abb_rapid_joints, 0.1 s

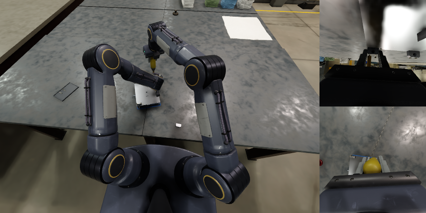R joints -34 64 -6 41 -14 61 4, 656 120 213, 36 20 -91, 49 -87 0, 34. L joints -8 57 9 95 -118 46 -57, 644 123 57, 73 22 -64, -29 96 0, 32. Torso joints 454. Base. Camera 40 7 692, 51 5 -86, 11 -99 0
T_ROB_R: MoveAbsJ [-33.7,64.0,-5.7,41.1,-13.9,61.3,4.2], vmax, fine, tool0;
T_ROB_R: g_MoveTo 34.2;
T_ROB_L: MoveAbsJ [-7.7,56.7,8.9,95.0,-117.8,46.5,-57.0], vmax, fine, tool0;
T_ROB_L: g_MoveTo 31.5;
Set_torso [454.1];
Set_base [0.0,0.0,0.0];

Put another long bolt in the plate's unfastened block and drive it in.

T_ROB_R: MoveAbsJ [-33.5,64.3,-5.6,41.7,-13.8,60.5,4.2], vmax, fine, tool0;
T_ROB_R: g_MoveTo 0.4;
T_ROB_L: MoveAbsJ [-7.7,56.7,8.9,94.9,-117.7,46.4,-57.1], vmax, fine, tool0;
T_ROB_L: g_MoveTo 20.2;
